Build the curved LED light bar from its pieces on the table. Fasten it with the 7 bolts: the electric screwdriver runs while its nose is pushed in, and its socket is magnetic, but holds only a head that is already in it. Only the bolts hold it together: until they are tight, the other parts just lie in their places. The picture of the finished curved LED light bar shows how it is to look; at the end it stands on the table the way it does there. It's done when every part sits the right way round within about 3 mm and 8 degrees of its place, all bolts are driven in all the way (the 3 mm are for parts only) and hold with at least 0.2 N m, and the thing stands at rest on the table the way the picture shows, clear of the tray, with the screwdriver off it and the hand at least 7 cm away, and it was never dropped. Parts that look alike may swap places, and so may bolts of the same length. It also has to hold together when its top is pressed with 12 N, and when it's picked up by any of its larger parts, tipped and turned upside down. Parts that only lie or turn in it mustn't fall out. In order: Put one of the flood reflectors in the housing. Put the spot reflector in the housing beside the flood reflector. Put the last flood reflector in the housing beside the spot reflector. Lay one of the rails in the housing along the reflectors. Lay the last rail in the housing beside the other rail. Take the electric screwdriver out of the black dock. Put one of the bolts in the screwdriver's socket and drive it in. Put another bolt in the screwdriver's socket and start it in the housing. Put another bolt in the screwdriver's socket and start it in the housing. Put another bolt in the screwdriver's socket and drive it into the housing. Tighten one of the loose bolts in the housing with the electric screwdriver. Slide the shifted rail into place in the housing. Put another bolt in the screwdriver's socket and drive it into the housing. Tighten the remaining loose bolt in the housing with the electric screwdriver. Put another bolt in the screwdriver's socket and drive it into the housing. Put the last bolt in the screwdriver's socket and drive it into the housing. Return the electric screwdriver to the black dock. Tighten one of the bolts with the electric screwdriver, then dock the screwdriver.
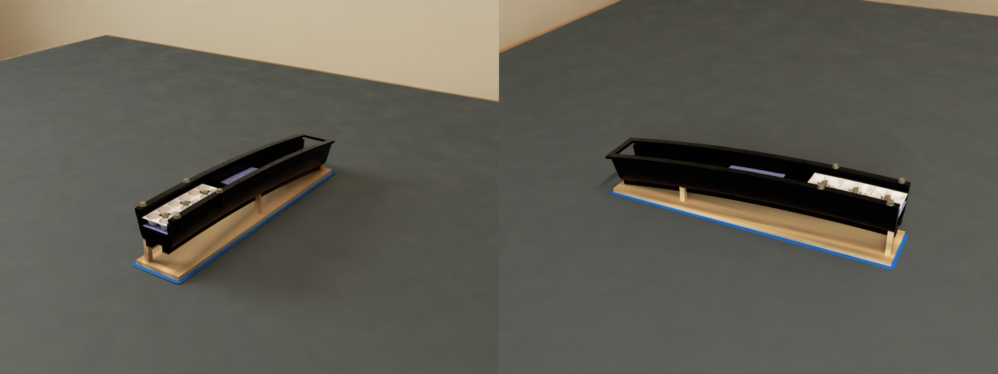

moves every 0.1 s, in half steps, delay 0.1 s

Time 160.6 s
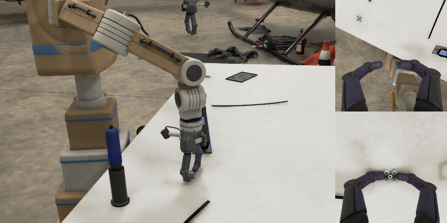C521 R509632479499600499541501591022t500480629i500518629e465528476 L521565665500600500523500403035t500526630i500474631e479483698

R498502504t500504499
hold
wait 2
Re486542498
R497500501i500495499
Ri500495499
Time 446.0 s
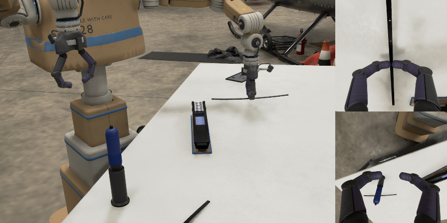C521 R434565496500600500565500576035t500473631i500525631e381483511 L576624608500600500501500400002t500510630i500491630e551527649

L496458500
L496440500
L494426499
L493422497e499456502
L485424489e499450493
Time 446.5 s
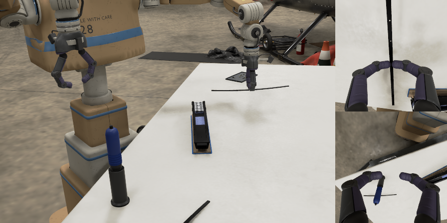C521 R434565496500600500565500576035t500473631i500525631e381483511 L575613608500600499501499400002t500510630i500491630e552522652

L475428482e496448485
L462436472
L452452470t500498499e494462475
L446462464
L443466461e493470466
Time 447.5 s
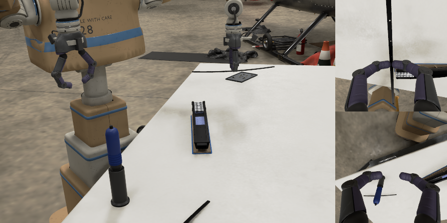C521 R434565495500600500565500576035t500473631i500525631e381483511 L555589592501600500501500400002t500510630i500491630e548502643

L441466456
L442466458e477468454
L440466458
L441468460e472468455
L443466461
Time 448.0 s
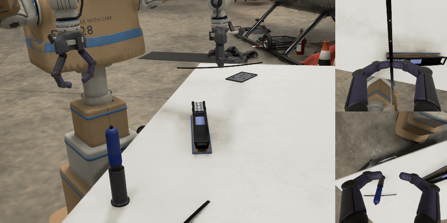C521 R434565495500600500565500576035t500473631i500525631e381483511 L540581580500600500501500400002t500510630i500491630e543495632

L445468462
L444470459e468480455
L447470458
L445468457e460476453
L444468459e454472457
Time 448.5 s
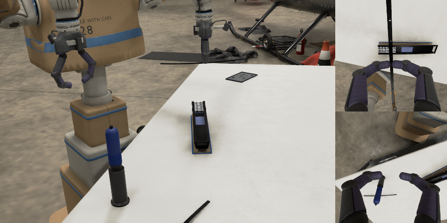C521 R433565495500600500565500576035t500473631i500525631e381483511 L526574570500600500501500400001t500510630i500491630e535488622

L443468461
L447468463
L448468463
L459476470
L472484480
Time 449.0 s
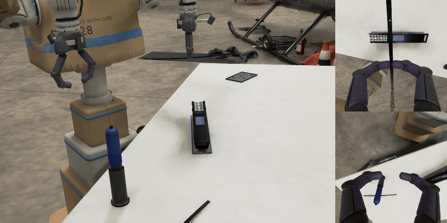C521 R433565495500600500565500576035t500473631i500525631e381483511 L512566559500600500501500400001t500510630i500491630e524482612

L485492493
L496496500
hold
hold
hold
Li500504498
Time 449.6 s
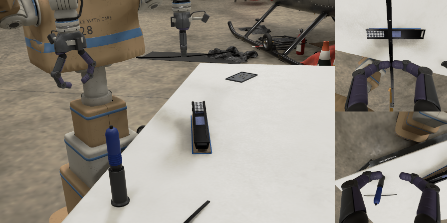C521 R433565495500600500565500576035t500473631i500525631e381483511 L508564556500600500501500400001t500510630i500491630e521481609

hold
hold
B500500502
B500500511
B500500526
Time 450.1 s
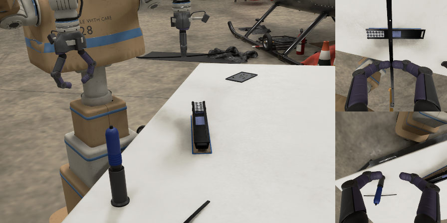C521 R434565495500600500564500576035t500473631i500525631e381483511 L508564556500600500501500400001t500510630i500492630e521481609

B500500542
L500498504 B500500556
B500500565
B500500570
B500500573
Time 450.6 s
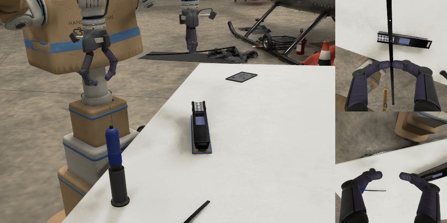C521 R453565499500600500552500586035t500473631i500525631e399483506 L517564571500600500517500401001t500510630i500492630e521481626

B500500569
B500501563
B500501550
B500500535
B500500519
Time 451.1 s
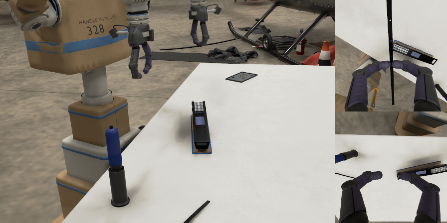C521 R479565511500600500531500595035t500473631i500525631e425483505 L525564595500600500539500408001t500510630i500492630e517481649

hold
hold
hold
hold
hold
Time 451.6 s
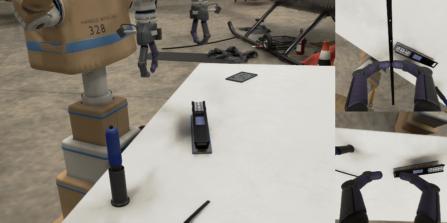C521 R482565513500600500527500596035t500473631i500525631e429483505 L526564599500600500542500409001t500510630i500492630e515481652

hold
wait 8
Ri500501500 Lt500498500
Rt500493507i500508507
Rt500478515i500524515 Lt500498499
Rt500465515i500536515
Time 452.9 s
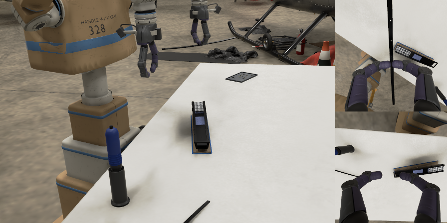C521 R482565513500600500528500596039t500472633i500527633e429483505 L526564598500600500542500409001t500510631i500492630e515481652

Rt500462507i500538508 Li500503498
Rt500477501i500524501
Rt500488498i500511498
Rt500496499i500503499
hold
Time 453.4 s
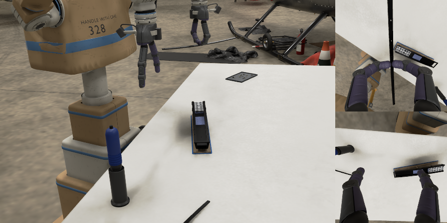C521 R482565513500600500528500596126t500427646i500573647e429483505 L526564598500600500542500409001t500510631i500492630e515481652

Ri500501500
hold
hold
Li500502499
hold
hold
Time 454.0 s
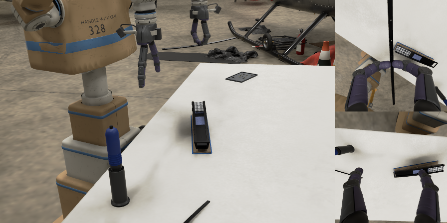C521 R482565513500600500528500596126t500425646i500574646e429483505 L526564598500600500542500409001t500510631i500492630e515481652

hold
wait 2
Lt500497498
Rt500501500i500498500
R501498507503500497500t500503501i500495502 L497498501500504500500
R505498513510502493500t500509503i500487504 L497498501500508500500
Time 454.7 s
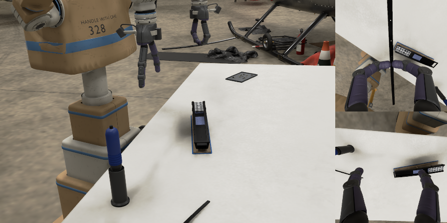C521 R482565513500600500528500596126t500426646i500573647e429483505 L526564598500600500541500409001t500510630i500492630e515481652

R514498526523504488500t500517504i500474505 L496496500500518500500
R525496542537506482500t500527504i500459503 L494496499500528500500
R532496554546508475500 L495496498500534500500
R537496559552508473500t500522499i500469495 L495498496500538500500
R540496562556508473500t500517495i500474487 L496498494500540500500
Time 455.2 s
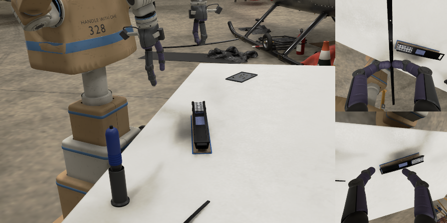C521 R489565523515595527530470590060t500455651i500531652e424489498 L525564598500600500521500402001t500510630i500492630e515481651

R544496564559508472500t500497495i500516496 L495498496500540500500
R545498566559508472500t500493497i500524500 L495498498500542500500
R541498565558508474500t500497499i500519503 L493498497500542500500
R542498567560506474500t500507499i500501500 L495498498500542500500
R542498567560506474500t500503500i500499500e500594491 L495496498500540500500
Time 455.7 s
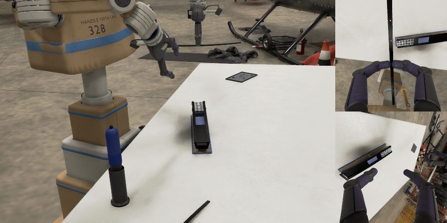C521 R501564539537565566523425562060t500461646i500537647e417509487 L524564596500600501484501401001t500510630i500492630e513479649

R546500569560506474500t500510500i500489500 L496496498500538500500
R545500566560506474500t500504499i500494499 L496498498498536499500
R542504567559504476500t500512497i500482496 L496502498499530502500
R542502567559502476500t500522493i500469489 L497498501500522500500
R545502575546502481500t500529489i500461482 L497496501500512500500
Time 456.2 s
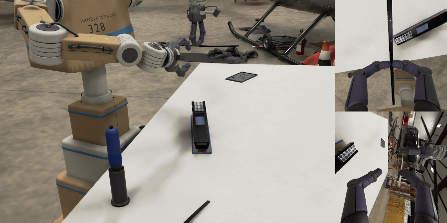C521 R513563556548517586506401516031t500474644i500522644e420534489 L523564594500600500454500411001t500510630i500492630e511477648

R546500582t500524491i500469485
R545498584t500516494i500481491
R543498579t500512497i500487496 Li500502499
R535498564t500491506i500517509
R521498545
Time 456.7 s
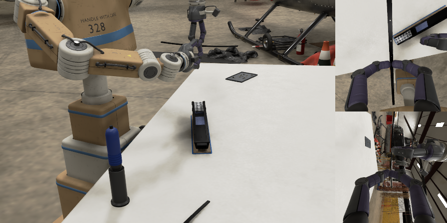C521 R526563576549501587500400501000t500490643i500503641e434548503 L523564594500600500451500413001t500509630i500491630e511477648

R510498526t500492503i500515506
R501496512 Lt500498498
R498496504
hold
hold
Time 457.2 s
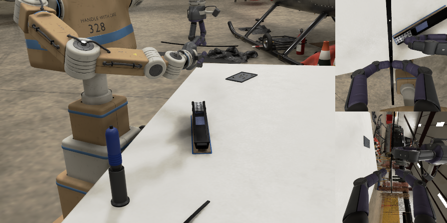C521 R527563579549501587500400501019t500482646i500518647e436548505 L523564594500600500451500413001t500509630i500491630e511477648

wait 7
Li500503498
hold
hold
hold
hold
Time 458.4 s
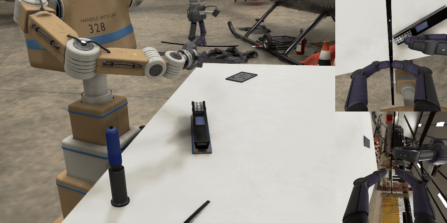C521 R527563579549501587500400501020t500482646i500518647e436548505 L523564594500600500451500413001t500509630i500491630e511477648

hold
hold
Lt500498499
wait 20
Li500504498
hold
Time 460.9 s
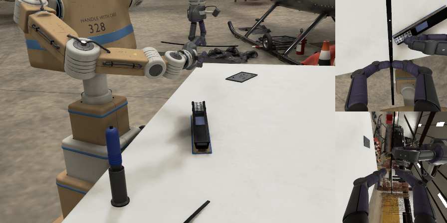C521 R527563579549501587500400501020t500482646i500518647e436548505 L523564594500600500451500413001t500509630i500491630e511477648

hold
hold
R499498506i500499500
R506498520501500498500
R514498533t500501500
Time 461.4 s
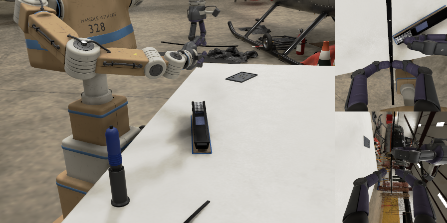C521 R527563580549501587500400501019t500482646i500517647e436548506 L523564594500600500451500413001t500509630i500491630e511477648

R515496535499500497500
R514496533
R512496527
R507498523
R503498512
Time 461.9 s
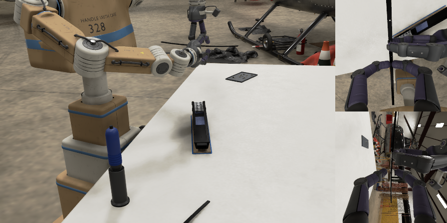C521 R532563588549500587499400501018t500483646i500517647e440549511 L523564594500600500451500413001t500509630i500491630e511477648

hold
hold
R497496501
hold
hold
hold
hold
hold
R497496503
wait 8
Rt500502500i500498500
Rt500502499i500497499
Rt500506498i500491497
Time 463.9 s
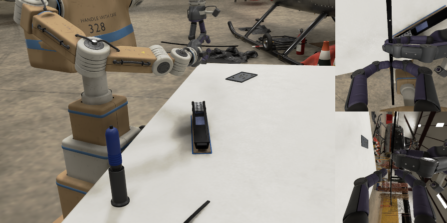C521 R532563589549500587499400501017t500483646i500517647e441549512 L523564594500600500451500413001t500509630i500491630e511477648

Rt500509497i500486495
Rt500509497i500486495
Rt500507497i500490496
Rt500495502i500507503 Lt500498499
Rt500499501i500501501
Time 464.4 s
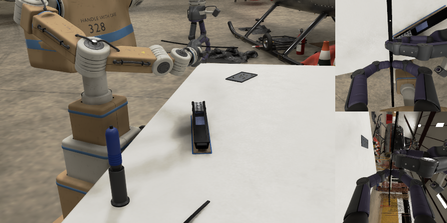C521 R532563589549500587499400501000t500491644i500506643e441549512 L523564594500600500451500413001t500509630i500491630e511477648

Rt500504499i500494498
Rt500509497i500488495
Ri500489495
Rt500507497
Rt500507497i500489496
hold
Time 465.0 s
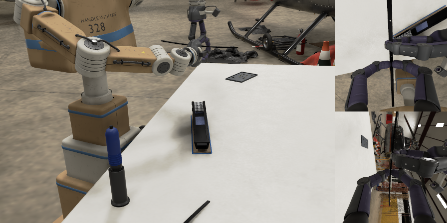C521 R532563589549500587499400501000t500491644i500506644e441549512 L523564594500600500451500413001t500510630i500492630e511477648

hold
Rt500508497i500489495
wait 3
Ri500488495
hold
Rt500509496
hold
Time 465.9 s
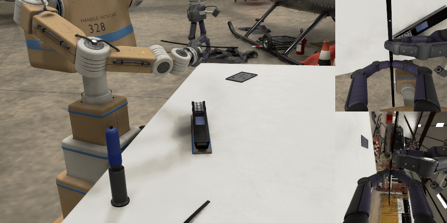C521 R532563589549500587499400501000t500491645i500506645e441549512 L523564594500600500451500413001t500510630i500492630e511477648

Ri500488494
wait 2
Lt500499500i500502499
Lt500501500i500499500
Lt500503500i500497500
hold
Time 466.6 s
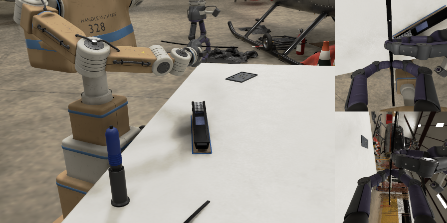C521 R532563589549500587499400501000t500491645i500506645e441549512 L523564594500600500451500413002t500510630i500491630e511477648

hold
hold
Lt500505500i500494500
hold
hold
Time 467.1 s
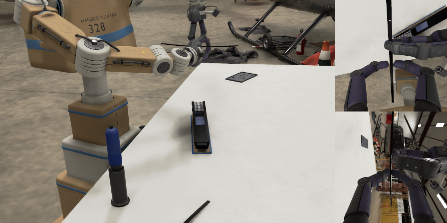C521 R532563589549500587499400501000t500491645i500506645e441549512 L523564594500600500451500413012t500515630i500486630e511477648

hold
hold
hold
hold
hold
hold
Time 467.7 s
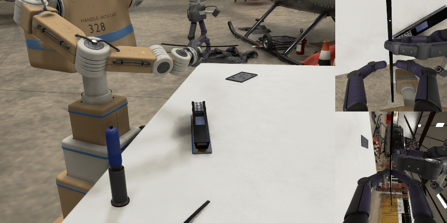C521 R532563589549500587499400501000t500491645i500506645e441549512 L523564594500600500451500413018t500517630i500483630e511477648

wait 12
L499492502
L499480502
L504472515
L517470541
L532476565t500501500i500499500
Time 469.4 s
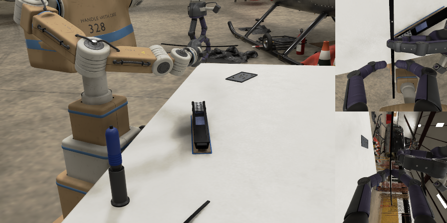C521 R532563589549500587499400501000t500491645i500506645e441549512 L524561596500600500451500413018t500517630i500483630e510475649

L544486582
L548494588i500499500
L548498588t500501500
Rt500508497 L545498584t500501500i500499500
L542496581e516512558
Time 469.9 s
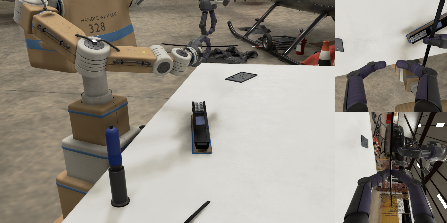C521 R532563589549500587499400501000t500491645i500506645e441549512 L536558617500600500451500413020t500519630i500482630e514473666

L533494568
L522496547
L513496525
L502496510
hold
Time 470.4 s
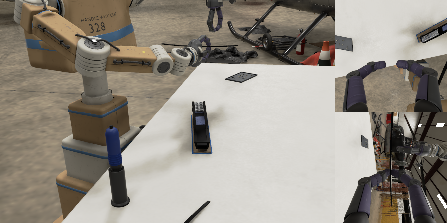C521 R532563589549500587499400501000t500491645i500506645e441549512 L544558630500600500451500413021t500519630i500481630e516475677

hold
Rt500509496 L498498499
hold
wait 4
R496496498498500495500
R496496498487500475500
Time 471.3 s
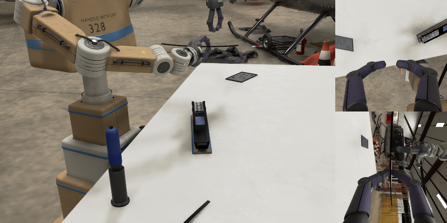C521 R532563589549500587499400501000t500491645i500506645e441549512 L544558630500600500451500413021t500519630i500481630e516475677

R497498501474500455500
R497498501468500444500
R496496500467500441500
R496496500467500441500
R497498501467500441500
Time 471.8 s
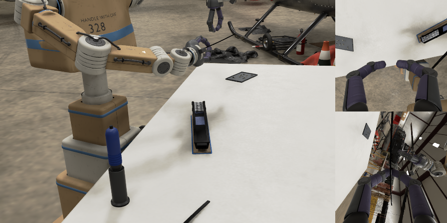C521 R532563589549500587463410521000t500491645i500506645e442547512 L544558630500600500451500413021t500519630i500481630e516475677

R497498501467500441500
R496496500467500441500
R496496500468500444500
R496496500469500442500e510482502
R497496501467500441500
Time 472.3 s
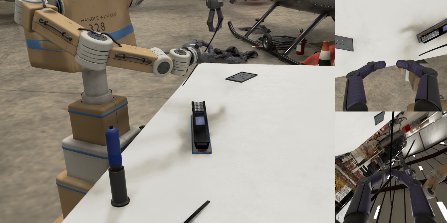C521 R531563590549500587422455544000t500491645i500506645e444543511 L544558630500600500451500413021t500519630i500481630e516475677

R497496501467500441500
R497496501467500441500
R496498500467502441500
R496498500467502441500
R496498500467500441500
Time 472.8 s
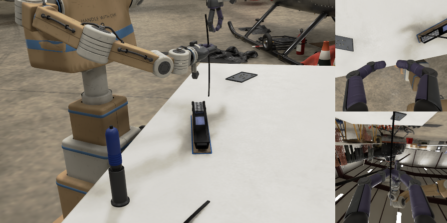C521 R531563590550500587414514549000t500491645i500506645e445540512 L544558630500600500451500413021t500519630i500481630e516475677

R496496498467500441500
R496496498467500441500
R496496500467500441500
R496498500467500441500
R496498500467500441500
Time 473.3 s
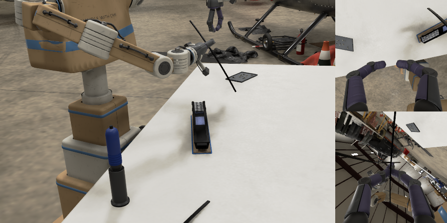C521 R531563590549500587433563538000t500491645i500506645e447537512 L544558630500600500451500413021t500519630i500481630e516475677

R498496499467500441500e511488514
R498496499467500441500
R497498501467500441500
R496498500467500441500 L496498500
R496496500470500445500e501504503
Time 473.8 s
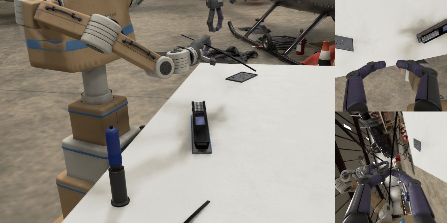C521 R531564590549500587476596514000t500491645i500506645e449534515 L544558630500600500451500413021t500519630i500481630e516475677

R496496500481500465500
hold
R496496498499500497500
hold
hold
